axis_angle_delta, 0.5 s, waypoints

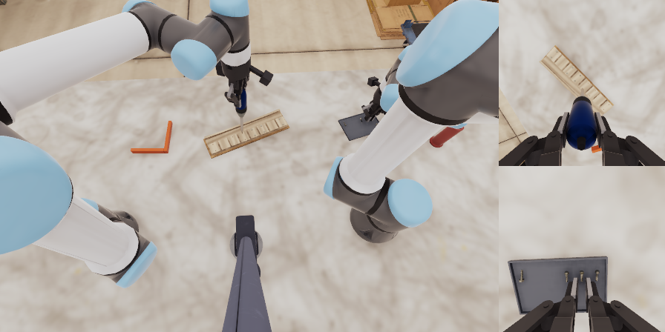R 443 -496 36, 0 0 -100, 22 -98 0, 10. L 403 -4 234, -1 -4 -100, -92 40 -1, 36. Camera -100 -3 841, 41 -2 -91, -6 -100 0

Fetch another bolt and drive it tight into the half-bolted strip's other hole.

right position: 0.1 0.0 -0.7
left position: 0.0 0.0 -0.3; gripper: 2.6
